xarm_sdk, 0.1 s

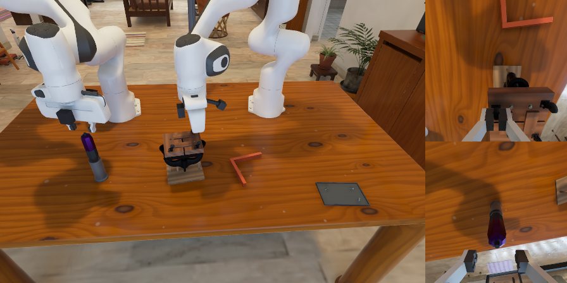R 475 -344 222, 0 1 -100, 24 97 1, 50. L 421 -3 179, 1 3 -100, 99 13 2, 6. Camera 1118 3 669, -78 6 -63, 7 100 1
right.set_servo_cartesian([474.6, -344.4, 222.3, 179.7, 0.0, 166.4])
right.set_gripper_position(533)
left.set_servo_cartesian([421.4, -2.7, 178.8, 178.9, -1.7, 97.7])
left.set_gripper_position(61)

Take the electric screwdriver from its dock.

right.set_servo_cartesian([474.4, -344.2, 222.0, 179.7, 0.0, 166.4])
left.set_servo_cartesian([421.2, -2.4, 178.6, 178.9, -1.7, 97.6])
left.set_gripper_position(36)
